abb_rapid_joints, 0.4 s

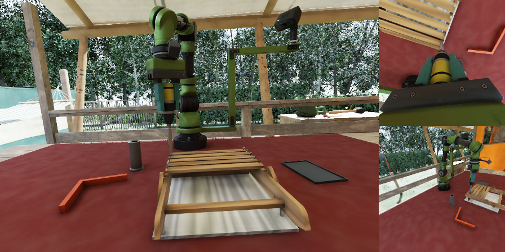R joints -20 10 -29 100 -21 85 112, 371 -40 223, -2 -1 -100, 55 -83 0, 34. Camera 864 39 243, -99 -4 -16, -4 100 -5
MoveAbsJ [-19.7,10.2,-28.7,100.4,-20.6,85.0,111.8], vmax, fine, tool0;
g_MoveTo 33.8;

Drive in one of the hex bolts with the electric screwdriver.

MoveAbsJ [-19.7,10.3,-28.7,100.8,-20.2,84.3,112.0], vmax, fine, tool0;
g_MoveTo 23.8;
